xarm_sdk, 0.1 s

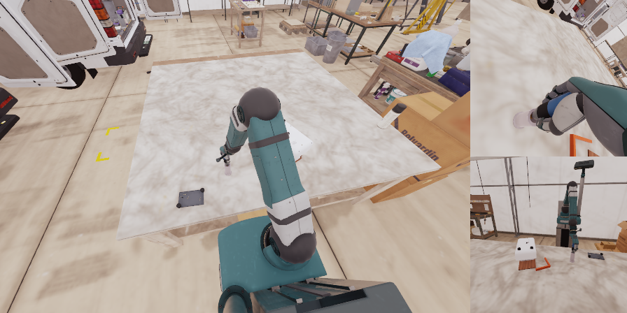R 554 120 137, -12 -8 -99, 95 28 -14, 28, tips 15 26 124, 24 68 125, 6 69 124. Base. Camera 12 160 903, 59 -10 -80, -17 -99 0
arm.set_servo_cartesian([553.5, 119.7, 137.4, -172.1, 2.4, 106.6])
arm.set_gripper_position(248)
arm.move_thumb(14.7, 25.6, 123.9)
arm.move_index(23.8, 68.5, 125.1)
arm.move_middle(5.5, 68.7, 124.3)
base.move(0.0, 0.0, 0.0)

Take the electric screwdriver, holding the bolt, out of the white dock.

arm.set_servo_cartesian([552.3, 119.0, 134.4, -171.8, 2.4, 106.6])
arm.set_gripper_position(117)
arm.move_thumb(17.9, 53.5, 114.0)
arm.move_index(21.8, 55.0, 121.1)
arm.move_middle(5.4, 56.5, 119.8)
